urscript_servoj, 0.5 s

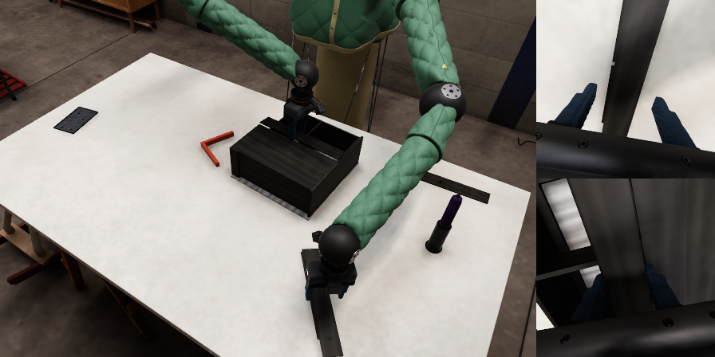R joints 100 10 -118 113 -97 64 19, 584 139 898, 9 -2 -100, 99 -9 9, 49. L joints 71 36 -77 47 80 -78 48, 1016 470 819, 4 -4 -100, -62 79 -6, 72. Torso joints 717. Base. Camera 1524 628 1758, -59 -38 -71, -54 84 0
servoj([1.7461, 0.1699, -2.0536, 1.9790, -1.6945, 1.1255, 0.3361]) # right
rq_move(141) # right
servoj([1.2441, 0.6271, -1.3497, 0.8238, 1.3943, -1.3598, 0.8424]) # left
rq_move(88) # left
set_torso([0.717])
set_base([0.000, 0.000, 0.0000])

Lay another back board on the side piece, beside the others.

servoj([1.7476, 0.1728, -2.0512, 1.9799, -1.6901, 1.1262, 0.3317]) # right
rq_move(115) # right
set_base([0.000, 0.000, -0.0003])
